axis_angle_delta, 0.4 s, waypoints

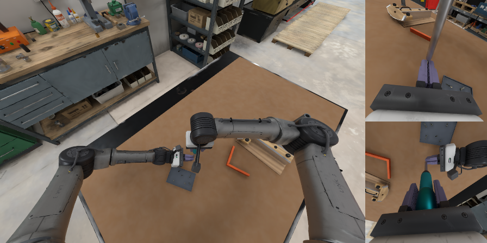R 392 -59 271, 1 0 -100, -1 100 0, 34. L 390 -45 75, 0 -96 -27, -100 0 0, 2. Base. Head 0 60. Camera 227 0 767, 50 0 -87, 0 -100 0

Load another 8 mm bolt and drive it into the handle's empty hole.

right position: 0.0 0.0 -0.6; rotation: -0.95 -0.19 0.23 0.3; gripper: 0.0
left position: 0.0 -0.1 0.1; rotation: -0.94 -0.25 -0.25 0.3; gripper: 0.0
base: 0.0 0.0 0.0
